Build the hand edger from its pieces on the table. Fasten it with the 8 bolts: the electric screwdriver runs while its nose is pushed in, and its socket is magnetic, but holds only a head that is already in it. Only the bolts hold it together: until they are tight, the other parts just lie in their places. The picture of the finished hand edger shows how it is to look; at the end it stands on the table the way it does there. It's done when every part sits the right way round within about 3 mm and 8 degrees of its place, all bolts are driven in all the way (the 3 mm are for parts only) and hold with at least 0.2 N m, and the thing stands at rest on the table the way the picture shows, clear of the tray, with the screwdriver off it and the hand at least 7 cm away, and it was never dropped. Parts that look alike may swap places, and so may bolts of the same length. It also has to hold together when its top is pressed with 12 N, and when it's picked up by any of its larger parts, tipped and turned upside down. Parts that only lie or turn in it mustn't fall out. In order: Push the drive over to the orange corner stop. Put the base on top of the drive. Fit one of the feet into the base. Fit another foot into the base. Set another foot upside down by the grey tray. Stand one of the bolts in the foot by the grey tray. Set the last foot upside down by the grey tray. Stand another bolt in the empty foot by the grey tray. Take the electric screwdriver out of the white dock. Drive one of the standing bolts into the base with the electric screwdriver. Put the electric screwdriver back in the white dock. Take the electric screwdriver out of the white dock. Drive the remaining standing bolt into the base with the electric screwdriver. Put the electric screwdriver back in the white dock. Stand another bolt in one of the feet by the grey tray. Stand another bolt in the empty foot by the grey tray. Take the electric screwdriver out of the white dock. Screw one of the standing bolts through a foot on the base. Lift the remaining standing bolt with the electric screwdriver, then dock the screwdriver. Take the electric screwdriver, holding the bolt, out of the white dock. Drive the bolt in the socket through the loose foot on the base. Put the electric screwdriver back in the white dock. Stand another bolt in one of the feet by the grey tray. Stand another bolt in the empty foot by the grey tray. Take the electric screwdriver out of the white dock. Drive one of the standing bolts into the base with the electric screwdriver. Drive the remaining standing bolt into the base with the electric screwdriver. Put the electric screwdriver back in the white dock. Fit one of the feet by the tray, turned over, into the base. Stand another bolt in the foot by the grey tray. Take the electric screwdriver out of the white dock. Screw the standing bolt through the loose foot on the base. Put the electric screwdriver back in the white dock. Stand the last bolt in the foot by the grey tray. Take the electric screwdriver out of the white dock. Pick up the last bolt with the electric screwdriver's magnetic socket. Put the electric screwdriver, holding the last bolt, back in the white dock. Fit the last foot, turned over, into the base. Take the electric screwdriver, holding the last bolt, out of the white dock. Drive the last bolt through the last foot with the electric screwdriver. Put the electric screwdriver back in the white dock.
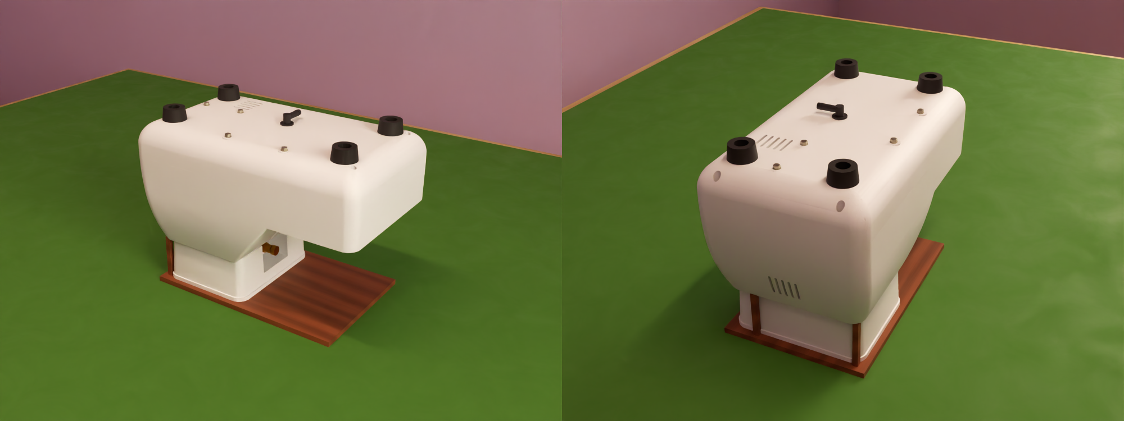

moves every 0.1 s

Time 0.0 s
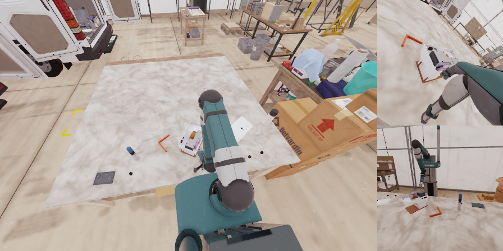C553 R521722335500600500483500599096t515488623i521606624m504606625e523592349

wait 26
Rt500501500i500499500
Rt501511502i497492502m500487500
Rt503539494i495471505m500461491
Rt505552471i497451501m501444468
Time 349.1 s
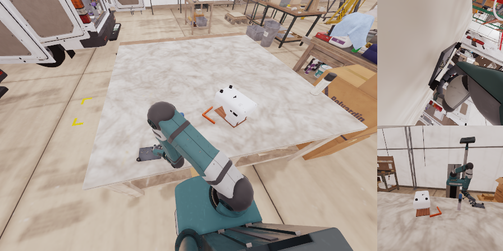C553 R449694354484536592403510480000t518541606i519554607m507545563e478581319

hold
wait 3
Rt500501499i500498499
Rt499500500i500499500
Rt500498500i500502500
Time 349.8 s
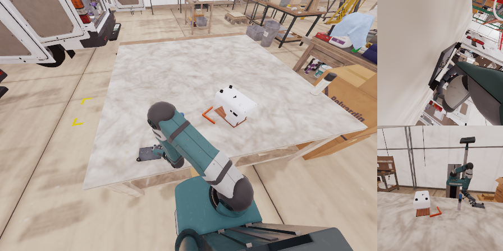C553 R449694354484536592403510480000t518541606i519554607m507545563e478581319

Rt500495501i500505500
Rt500492500i499509500m500499503
Rt500493500m500500506
Rt500495501m500499507
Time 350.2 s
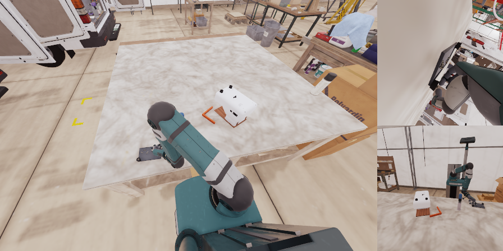C553 R449694354484536592403510480004t518534606i519561607m507544566e478581319

Rt500498501m500500506
R501497499m500500505
R502492498499500500500t500499500
R502490498497501501500
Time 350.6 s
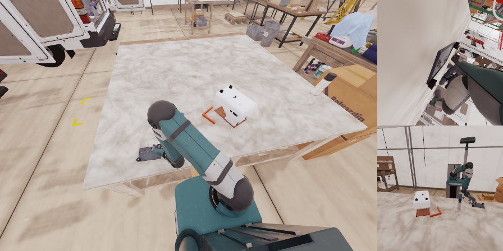C553 R450692353484536592403509480006t518532607i518563607m507544573e479579318

R502493500493503502500
R501496501489505502500m499500501
R500497502486506502500
R500497502485507503500m500500501
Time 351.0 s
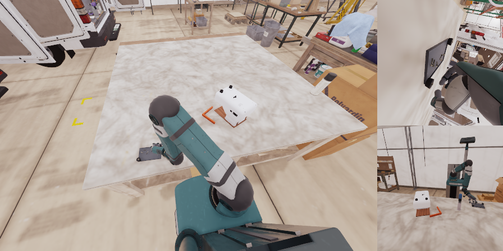C553 R450691354490551585401503486007t518531606i518563607m506544574e482572317

R500497502484508503500
R500497502484508503500t500502499i500499500
R500497502485509503500t500504498i500497499m500500498
R501497502485509503500t500506498i500495498m500500497
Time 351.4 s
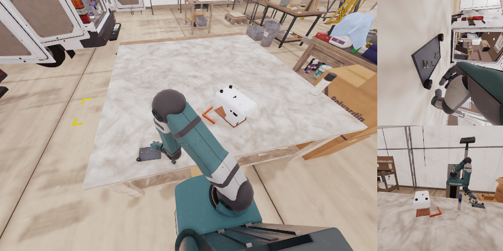C553 R451690354497569572400496499004t518534605i518561607m506544573e486565314

R501498501485510502500t500505498m500500497
R501498501485510502500t500498501i500501501m500500502
R500498502486510502500t500496502m500500502
R500498502486511502500m500500502
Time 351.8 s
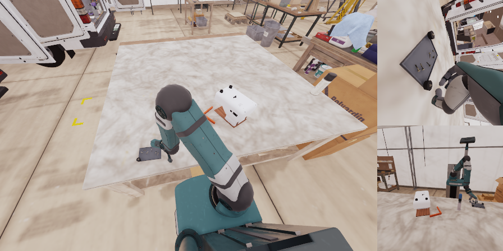C553 R451690354503582557401494513003t518534605i518560607m506543573e490560312

R500497502486511502500
R500498502487511502500
R500498503487512502500
R500499503487512502500
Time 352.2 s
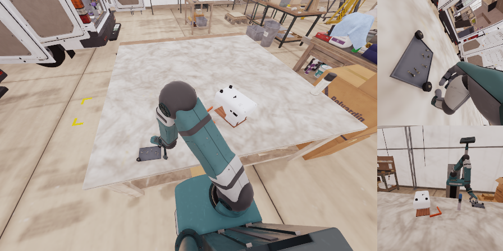C553 R451690354508592538405496531005t518533606i518561607m506543574e493557311

R501499502488511501500
R501499502490509501500
R501500501493507501500
R500500501496504501500
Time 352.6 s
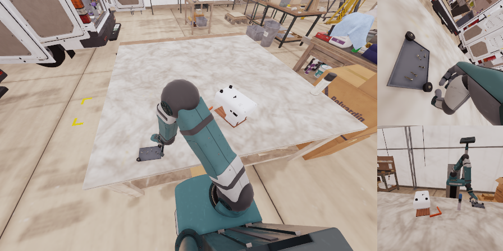C553 R452690354511597522411500545005t518533606i518561607m506543574e495555311

R500500501498502500500
hold
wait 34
Rt500498503i500501503m500500503
Rt500489512i498514514m499503517
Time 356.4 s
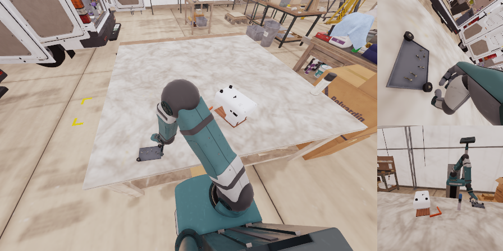C553 R452690354511597521411500546005t518533606i518561607m506543574e495555311

Rt501471518i500532518m498522541
Rt499465514i505536512m499544545
Rt498470505i506525503m501553532
Rt497483499i505511499
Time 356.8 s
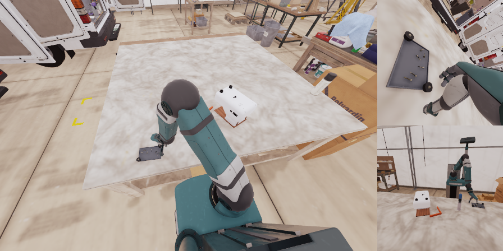C553 R452690354512597521411500546080t517497625i521600626m505583624e495555311

Rt498491498i503506499m501523501
hold
hold
Ri500501500
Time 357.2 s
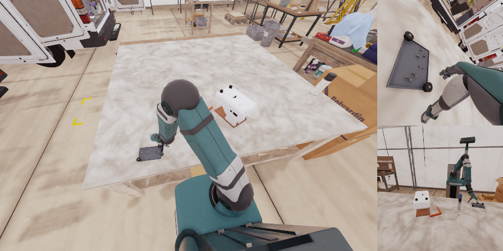C553 R452690354511597521411500546096t515488623i524605624m506606626e495555311

hold
R502495501500501500500t500502501i500498501m500498500
R505485504499503501500
R509474508498506502500t500504501i500495501m500495500
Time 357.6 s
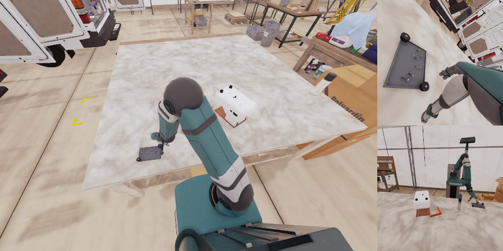C553 R453687355511597520412500548096t515489623i524604625m506604625e497553310

R512465511496509502500t500505501i500495501m500495500
R514460513496510502500t500506501i500495500m500495500
R516457516496511502500i500496500m500495500
R518458517496512502500t500509500m500495500
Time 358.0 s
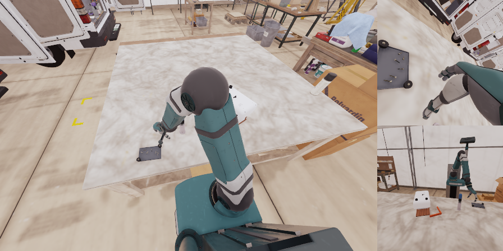C553 R459668361510599513422500562086t515496625i524596626m506597625e508543303

R521459518496513503500i500496500m500495500
R525462519496514503500t500506499m500495500
R529465521496515503500t500498499i500497500m500495500
R532469523496516503500t500501500i500497500
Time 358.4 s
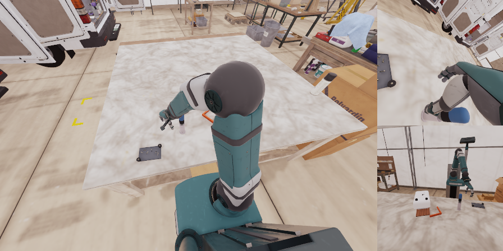C553 R470652369507600505437501578075t515502625i524593626m506591625e519537295

R535471524496516503500t500499500i500501500m501500500
R537474523496516502500t500508500i500498500m500497500
R537477523497515502500t501518499i499493500m500492499
R532481520498513502500t501528497i499487500m500487498
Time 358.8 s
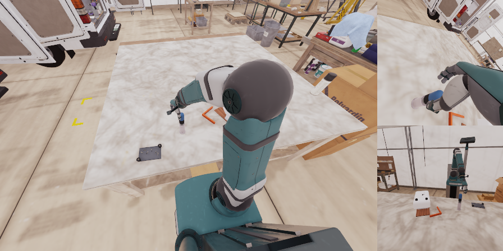C553 R484641378503600498457503590057t516514625i523587626m506585625e526534291

R524486515498510502500t500495500i500500499m500502500
R515492510499506501500i501504500
Ri501506500
R503500502
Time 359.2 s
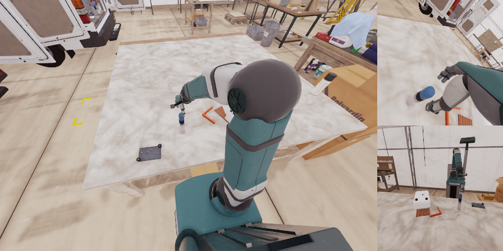C553 R489638381501600496464504593068t515506625i524589626m506589625e528534290

hold
R501500500
hold
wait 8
R500502501500499499500
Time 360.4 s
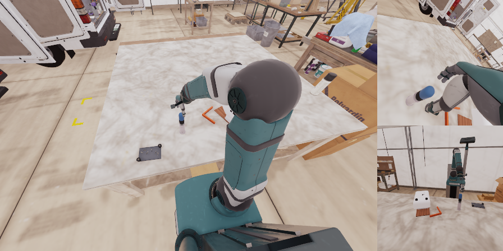C553 R489638381502600497463504593069t515505625i524589626m506589625e529534290

R499508504499497498500
R499516507499496496500
R498525508499495496500
R498531506499496497500
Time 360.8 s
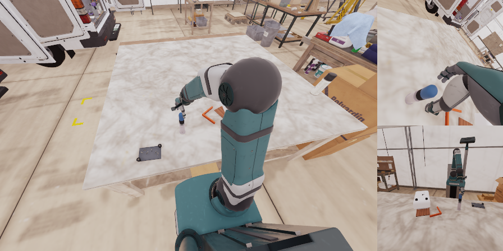C553 R489645383506600495459507591070t515505625i524589626m506589625e526536296

R499534503
R499533500t500499500i500501500
R500530499t500504500i500499500m500497500
R500525499t500510500i499495500m500494500
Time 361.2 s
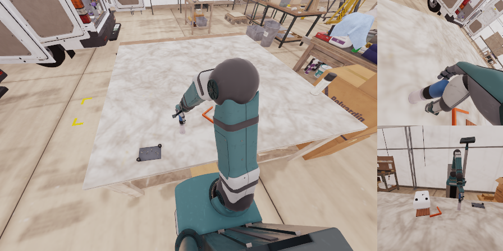C553 R489660384508600495457508590067t515506625i524589626m506588625e522540306

R500520499t501520499i499490500m500490499
R500516499t501520498i499489500m500489499
R500513500t501525494i499485498m500485497
R500510501t501521494i500484497m500485497
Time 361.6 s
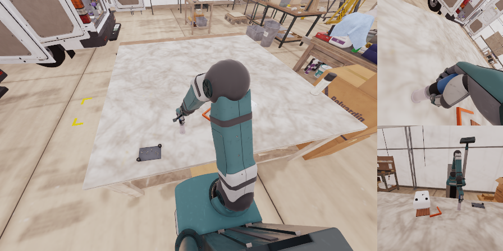C553 R489667384508600495457508590031t516528623i523574625m506573623e520543311

R500506501t499488501i501502500m500503501
Rt499484502i501506501m500507502
Rt499483502i501507501m500508503
Rt500494500i500503500m500503501
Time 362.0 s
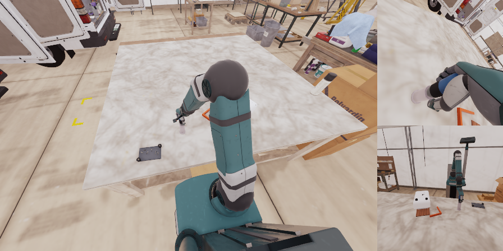C553 R488668384507600495457508590052t515512625i524579625m506579626e520544311

Rt500501500i500499500m500499500
R501501499t500504500i500499500
R502501499
R502501498
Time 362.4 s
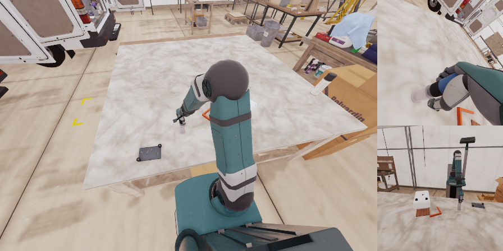C553 R489668384508600495457507590048t515515624i524578625m506578625e520544311

hold
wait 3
Rt500505500i500495500m500495500
hold
Ri500495500m500495500
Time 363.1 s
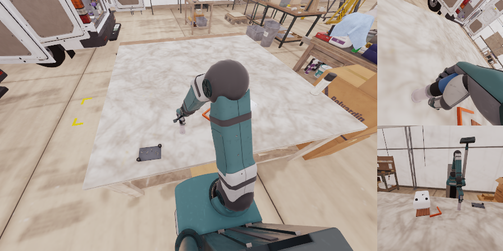C553 R489668384508600495457508590043t515518625i524575625m506575625e520544311

Rt500504500i500495500m500495500
Rt500504500i499500500m500495500
Rt500504500i500501500m500500499
Rt500505500
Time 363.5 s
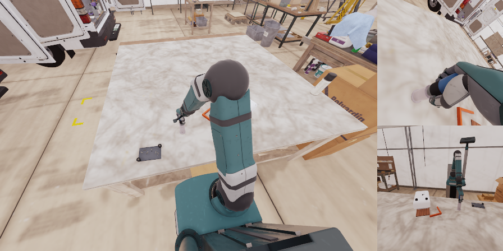C553 R489668384508600495457507590035t515523625i524574626m506572626e520544311

Rt500505500m500501500
Rt500505500
R501502500t500501500i500499500
R500503500t500504499i499496500m500497499
R500504500t500505498i499496499
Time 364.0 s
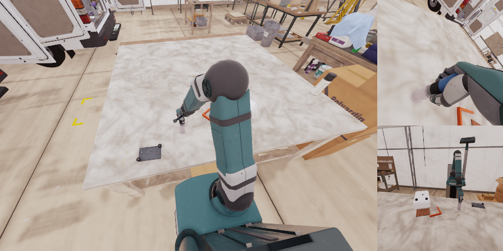C553 R489668384508600495457507590032t515526625i524573626m506572625e520544311

Rt500507498i499496499m500496499
R501504499
Ri500497500m500498500
hold
hold
R501505499
hold
R501504499m500498499
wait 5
Rt501510498i500496499m500497499
Rt502519495i499491498m500492498
Rt503528490i498486496m500487496
Rt503530489i498485496
hold
R500504499
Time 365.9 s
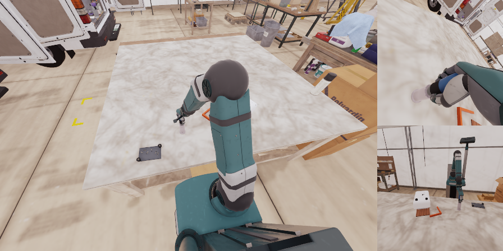C553 R489668384507600496457507590028t515528624i524571625m506570625e520544312

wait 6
R500501499
R500492499
R500480500
R501465500
